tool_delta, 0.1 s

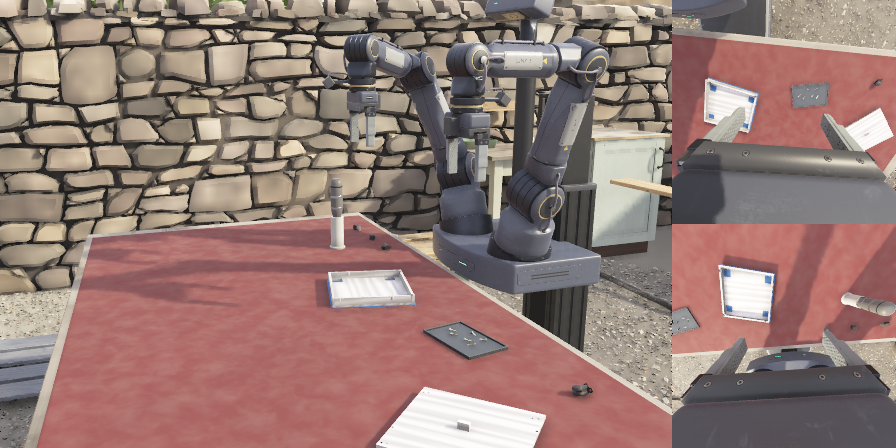R 64 174 1630, 0 100 0, -29 0 96, 110. L 265 209 1309, 1 100 0, 29 -1 -96, 110. Base. Camera 531, 0 24 97, 100 2 0

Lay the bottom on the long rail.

R500498500500500500500 L500502501500500500500 B501552500
